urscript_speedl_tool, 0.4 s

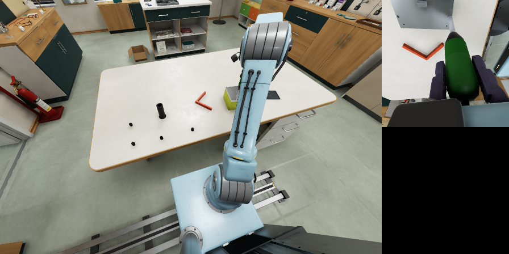R 280 399 625, -16 98 -6, 39 1 -92, 36. Base. Camera 1407, 0 81 58, 100 0 0

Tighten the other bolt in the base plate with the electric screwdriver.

speedl(in_tool([-0.007, 0.000, -0.058, 0.00, 0.00, 0.00]), a=5)
rq_move(161)
set_base([0.000, 0.000, 0.000])
